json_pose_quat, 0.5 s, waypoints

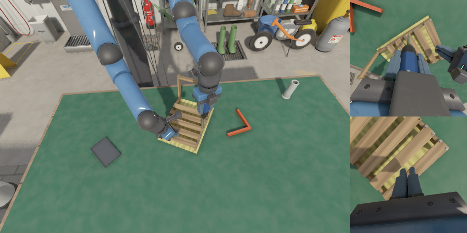R 630 -116 98, -1 46 -89, 100 1 0, 7. L 674 11 242, -1 0 -100, -14 -99 0, 34. Base. Camera 994 -290 802, -52 26 -81, 53 85 -6
{"right": {"position": [0.630, -0.116, 0.098], "rotation": [0.169, -0.686, -0.689, -0.165], "gripper": 0.007}, "left": {"position": [0.674, 0.011, 0.242], "rotation": [0.001, -0.998, 0.070, 0.006], "gripper": 0.034}, "base": [0.000, 0.000, 0.000]}

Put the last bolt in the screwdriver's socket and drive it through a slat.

{"right": {"gripper": 0.009}, "left": {"position": [0.673, 0.012, 0.235], "gripper": 0.023}}
